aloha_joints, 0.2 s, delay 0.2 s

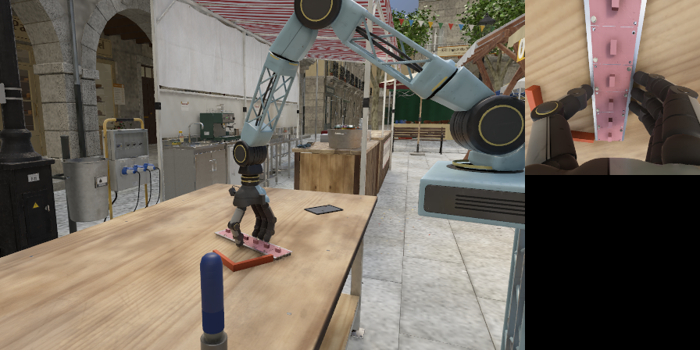R joints -21 49 -17 107 27 28 93, 689 84 788, 0 -1 -100, -29 -96 1, 66, tips 0 -46 176, 30 43 178, 0 43 178, -30 43 178. Torso joints 516. Base. Camera 82 1012 1177, 51 -84 -16, -86 -52 0
[-0.365, 0.854, -0.293, 1.868, 0.466, 0.489, 1.617, 0.43, 0.000, -0.046, 0.176, 0.030, 0.043, 0.178, 0.000, 0.043, 0.178, -0.030, 0.043, 0.178, 0.516, 0.000, 0.000, 0.000]

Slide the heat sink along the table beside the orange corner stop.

[-0.373, 0.840, -0.303, 1.871, 0.461, 0.501, 1.623, 0.45, 0.000, -0.048, 0.176, 0.030, 0.044, 0.178, 0.000, 0.044, 0.178, -0.030, 0.044, 0.178, 0.516, 0.000, 0.000, 0.000]
